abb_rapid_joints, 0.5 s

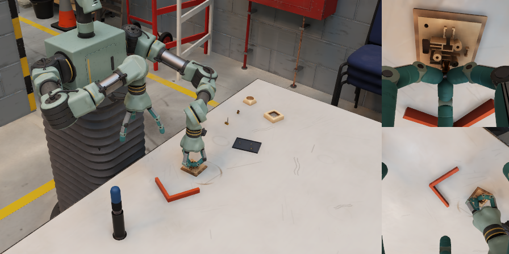R joints 99 34 -77 113 -123 130 124, 431 -137 281, 0 0 -100, 0 100 0, 142, tips 0 -82 147, 71 41 147, -71 41 147. L joints 69 21 -80 89 -140 105 70, 513 56 31, -1 -9 -100, 79 61 -6, 2, tips 0 11 133, 10 -6 133, -3 -2 130. Torso joints 330. Base. Camera 1406 -1093 1204, -51 65 -56, 78 62 2
T_ROB_R: MoveAbsJ [98.7,34.2,-77.3,112.7,-123.2,129.6,124.1], vmax, fine, tool0;
T_ROB_R: g_MoveTo 142.1;
T_ROB_R: Set_thumb [0.0,-81.8,146.7];
T_ROB_R: Set_index [70.7,40.7,146.7];
T_ROB_R: Set_middle [-70.7,40.7,146.7];
T_ROB_L: MoveAbsJ [68.9,21.0,-80.3,88.8,-140.2,104.5,70.4], vmax, fine, tool0;
T_ROB_L: g_MoveTo 1.8;
T_ROB_L: Set_thumb [0.0,10.8,133.0];
T_ROB_L: Set_index [10.1,-6.3,132.9];
T_ROB_L: Set_middle [-3.4,-1.9,129.8];
Set_torso [330.1];
Set_base [0.0,0.0,0.0];

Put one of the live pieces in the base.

T_ROB_L: MoveAbsJ [68.6,21.3,-80.2,89.1,-140.1,104.2,70.3], vmax, fine, tool0;
T_ROB_L: g_MoveTo 0.0;
T_ROB_L: Set_thumb [0.0,3.6,127.8];
T_ROB_L: Set_index [3.3,1.8,126.1];
T_ROB_L: Set_middle [-1.4,-0.9,128.8];
Set_base [0.0,0.1,0.0];
